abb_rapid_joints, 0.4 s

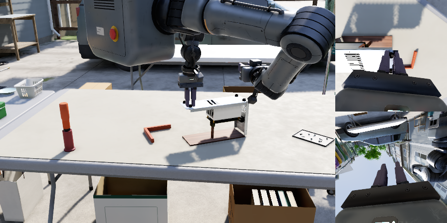R joints 74 85 -123 132 26 21 56, 386 -170 351, 50 87 0, -87 50 0, 24. L joints 99 2 -117 123 -62 -7 -92, 266 3 188, 0 0 -100, -87 50 0, 14. Torso joints 487. Base. Camera -580 -965 642, 56 75 -36, 79 -61 -2
T_ROB_R: MoveAbsJ [74.1,85.5,-122.9,131.8,26.1,20.9,56.3], vmax, fine, tool0;
T_ROB_R: g_MoveTo 24.3;
T_ROB_L: MoveAbsJ [99.1,1.7,-117.2,123.1,-62.1,-6.6,-92.2], vmax, fine, tool0;
T_ROB_L: g_MoveTo 13.9;
Set_torso [486.6];
Set_base [0.0,0.0,0.0];

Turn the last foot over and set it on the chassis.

T_ROB_L: MoveAbsJ [98.4,1.5,-117.8,122.5,-61.7,-7.2,-92.7], vmax, fine, tool0;
T_ROB_L: g_MoveTo 0.0;
Set_base [0.0,0.1,0.0];
